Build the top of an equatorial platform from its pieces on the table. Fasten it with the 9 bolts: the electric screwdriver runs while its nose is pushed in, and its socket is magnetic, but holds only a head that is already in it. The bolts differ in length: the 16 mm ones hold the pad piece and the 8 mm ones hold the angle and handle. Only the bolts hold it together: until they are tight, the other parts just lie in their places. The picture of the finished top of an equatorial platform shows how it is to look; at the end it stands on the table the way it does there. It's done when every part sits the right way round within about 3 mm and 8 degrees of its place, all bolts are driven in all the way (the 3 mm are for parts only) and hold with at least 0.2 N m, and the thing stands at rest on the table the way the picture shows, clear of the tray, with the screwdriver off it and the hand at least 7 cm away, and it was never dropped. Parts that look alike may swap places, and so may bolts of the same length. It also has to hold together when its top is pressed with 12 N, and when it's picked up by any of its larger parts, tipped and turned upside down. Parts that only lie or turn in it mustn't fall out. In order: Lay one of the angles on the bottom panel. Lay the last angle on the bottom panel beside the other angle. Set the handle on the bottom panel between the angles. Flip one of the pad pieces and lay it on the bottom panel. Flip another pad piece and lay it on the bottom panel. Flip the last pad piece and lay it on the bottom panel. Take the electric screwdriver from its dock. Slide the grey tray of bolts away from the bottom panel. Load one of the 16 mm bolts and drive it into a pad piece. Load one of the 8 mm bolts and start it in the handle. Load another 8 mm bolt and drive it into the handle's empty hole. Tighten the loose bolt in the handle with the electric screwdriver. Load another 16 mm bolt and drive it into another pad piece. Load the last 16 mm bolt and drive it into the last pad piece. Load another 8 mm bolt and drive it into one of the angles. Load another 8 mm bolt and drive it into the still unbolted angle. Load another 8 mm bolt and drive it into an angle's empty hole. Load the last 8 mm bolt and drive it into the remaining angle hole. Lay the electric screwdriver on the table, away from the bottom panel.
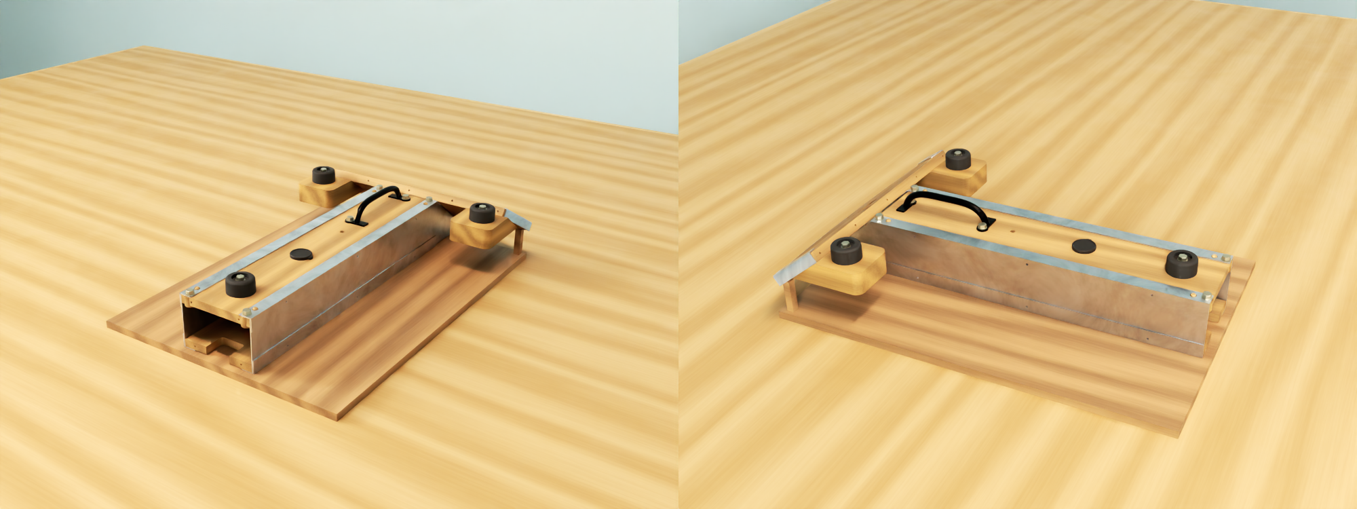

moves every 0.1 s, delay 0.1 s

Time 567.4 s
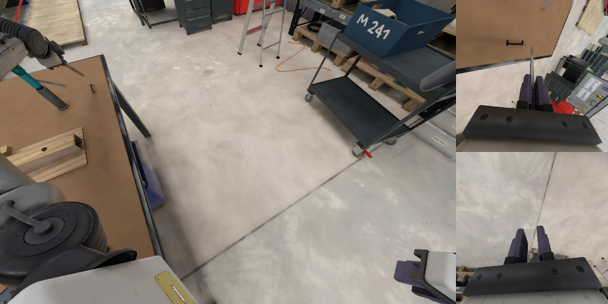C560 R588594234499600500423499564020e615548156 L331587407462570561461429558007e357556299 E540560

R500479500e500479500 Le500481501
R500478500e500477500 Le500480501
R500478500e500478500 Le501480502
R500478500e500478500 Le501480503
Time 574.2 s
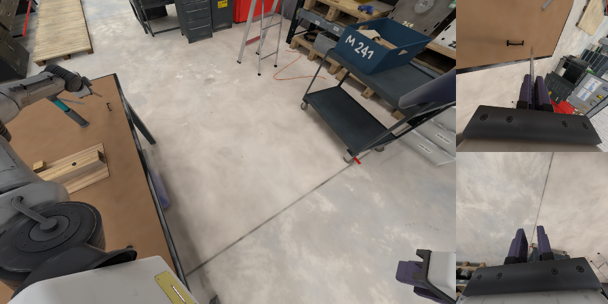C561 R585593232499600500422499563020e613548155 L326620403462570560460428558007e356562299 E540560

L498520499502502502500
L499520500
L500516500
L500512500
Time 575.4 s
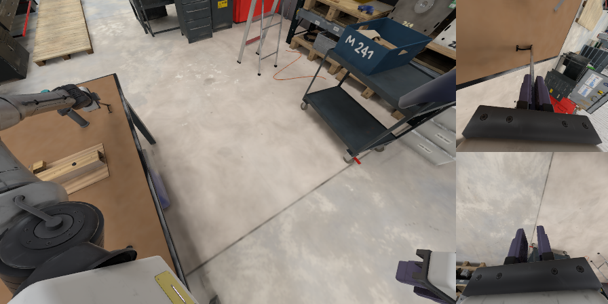C561 R585593232499600500422499563020e613548155 L329633395463567564464426557007e355561298 E540560

L514500470499502500500
L514501469e488489475
L514500469499501499500
L515500469499501499500
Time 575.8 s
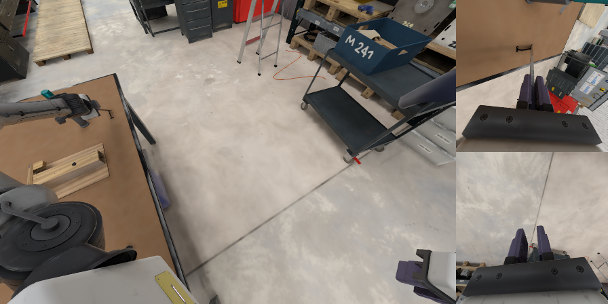C561 R585593232499600500422499563020e613548155 L336632382464567564466426558007e350555288 E540560

L515500470498501499500
L516500473
L517501475
L517500476498500498500e495495484
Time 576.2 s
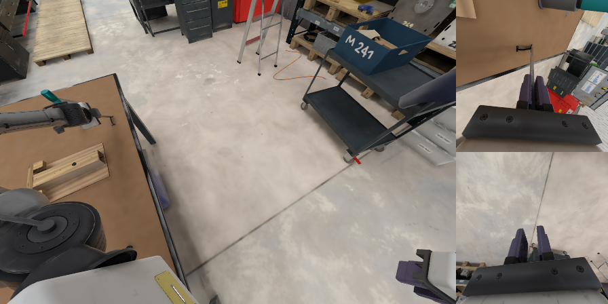C561 R585593232499600500422499563020e613548155 L343632370465568564466427559007e346551278 E540560

L515497477496500498500
L514496477495500497500
R500500500 L514496476495500497500
L515496475495500497500
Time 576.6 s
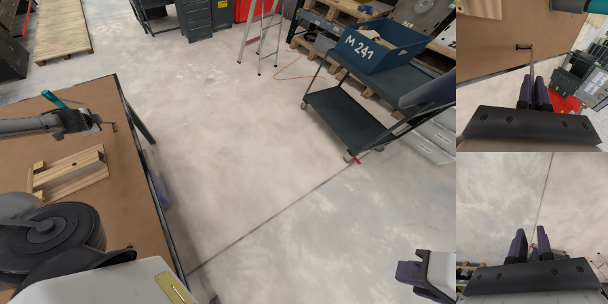C561 R585594232499600500422499563020e613548155 L349630360466571561464430562007e344548271 E540560

L514496475495500497500
L514495475495500497500e500490485
L514495475495500497500
L513496477496500498500
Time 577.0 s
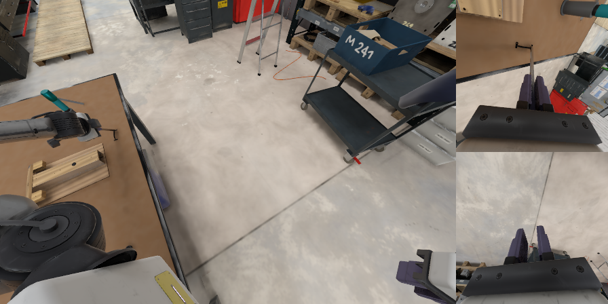C561 R585593232499600500422499563020e613548155 L355627349469576557461436566007e344542265 E540560

L512497481496500498500
L509497486496500498500
L506497488496500498500
L502497493496500497500
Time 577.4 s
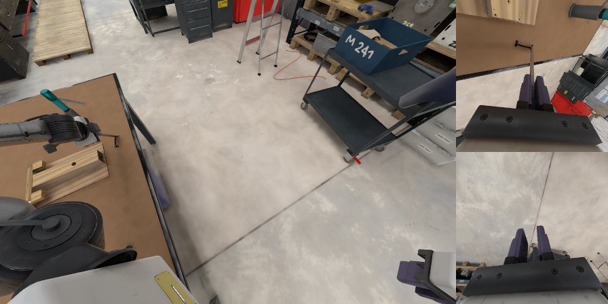C561 R585593232499600500422499563020e613548155 L360625341471580552460440569007e345538260 E540560

L500497500495500497500
L497496505494500497500
L497496506493500496500
L496496506493500496500
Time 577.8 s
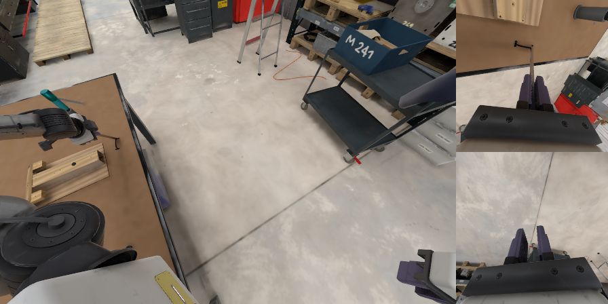C561 R585593232499600500422499563020e613548155 L359623341475585547457447573007e346533261 E540560

L496495507493500496500
L496494508493500496500
L496494507493500496500
L497494506493500496500
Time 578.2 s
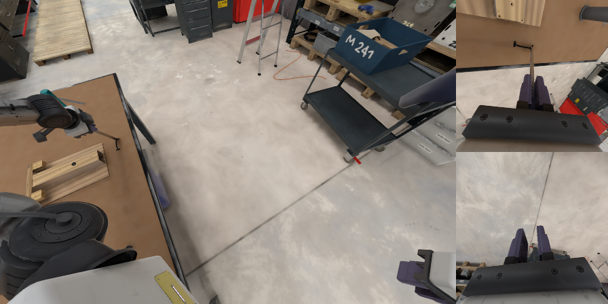C561 R585593232499600500422499563020e613548155 L357621345480590538455457578007e350528266 E540560

L498494505494500497500
L499495503495500497500
L500496500496500497500
L501496500
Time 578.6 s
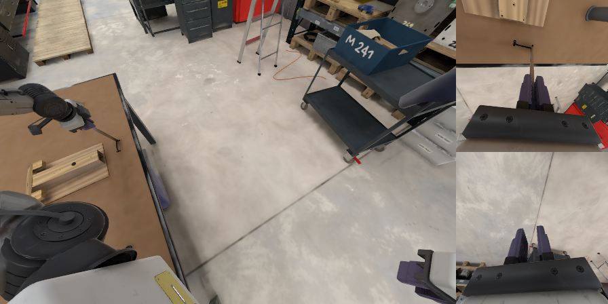C561 R585593232499600500422499563020e613548155 L357618346485594530453467582007e351527268 E540560

L499496501499500500500
L498492503
L498487504
L498481503
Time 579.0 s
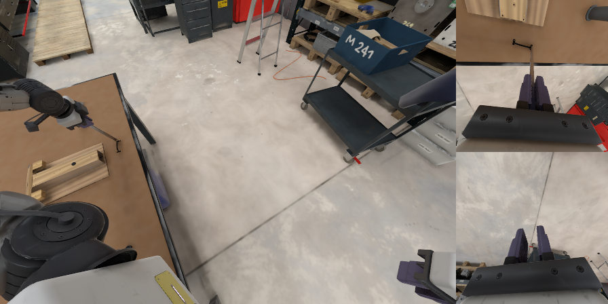C561 R585593232499600500422499563020e613548155 L356615347486595528453468582007e351527268 E540560

L499477501
L499480500
L499486500
L500492500
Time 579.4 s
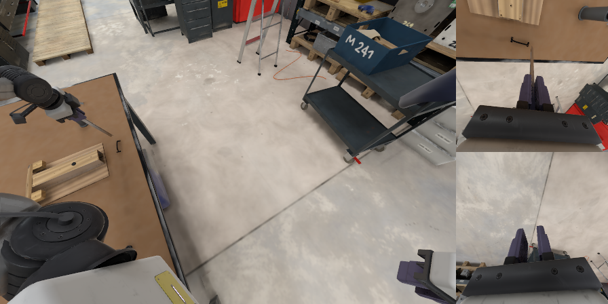C561 R585593232499600500422499563020e613548155 L356607347485595528453468582007e351524265 E540560

hold
hold
L500500500
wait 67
L500498500
L500495500
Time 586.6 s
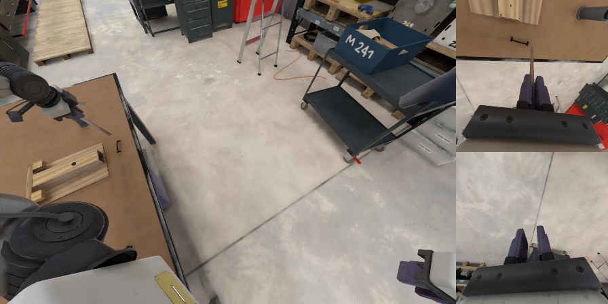C561 R585593232499600500422499563020e613548155 L356605347486595528453468582007e351523264 E540560

L500490500
L500483500
L501479500
L501479500
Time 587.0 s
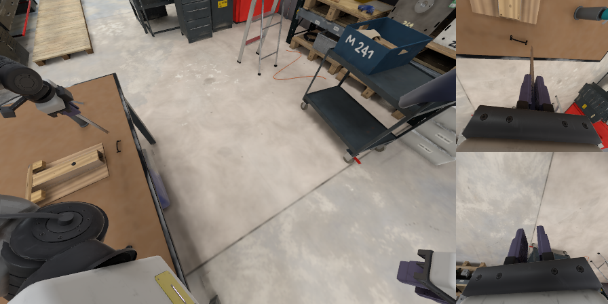C561 R585593232499600500422499563020e613548155 L356600347485595529453468582007e352522262 E540560

L500481500
L500486500
L501492500
L501496500
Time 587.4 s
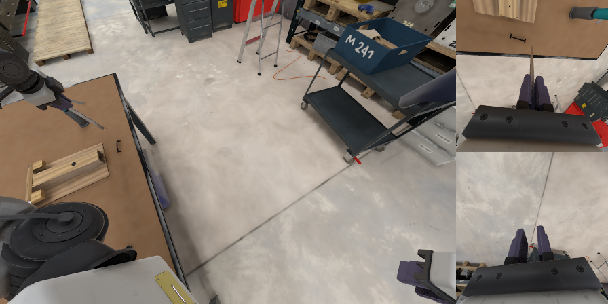C561 R585593232499600500422499563020e613548155 L356592347486595529453468582007e352520259 E540560

hold
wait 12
B497501500
B490504501
B481507503
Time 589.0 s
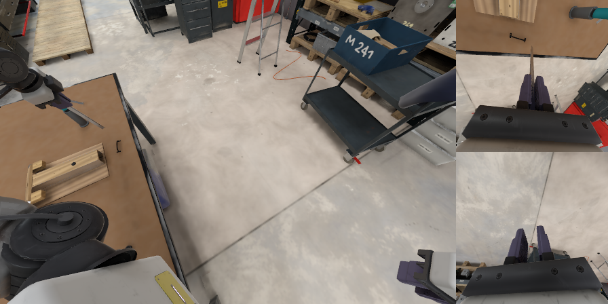C561 R585593232499600500422499563020e613548154 L356592347486595529453468582007e352520259 E540560

R497501499500500500500 B472510504
B463514505
B456517506
B450519507
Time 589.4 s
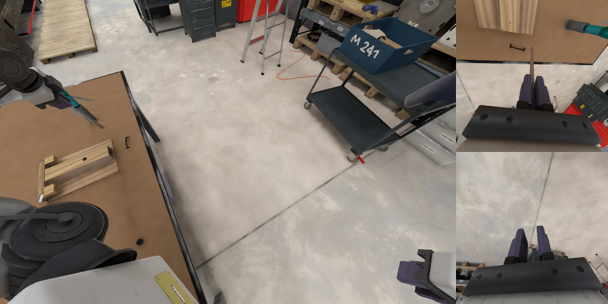C560 R588593232499600500422500563020e616547155 L360592348486595529453468582007e355520259 E540560

B445521508
B441523508
B439525508
B438526509
